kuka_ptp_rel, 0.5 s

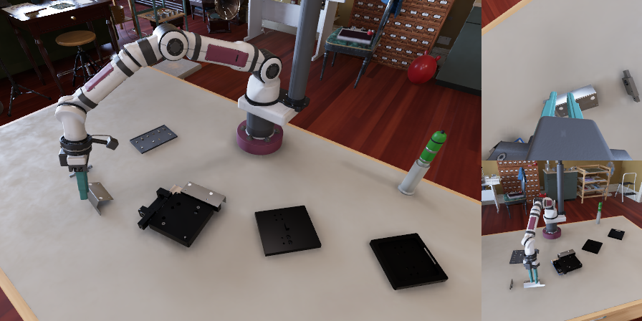R joints 24 62 59 -8 54 -7, 549 -223 56, 25 -2 -97, -56 -82 -13, 20. Camera 693 424 652, -59 -43 -68, -60 80 1

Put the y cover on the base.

PTP_REL {A1 -3.10, A2 6.32, A3 -15.58, A4 -10.63, A5 20.68, A6 30.99}
GRIP(31.4)
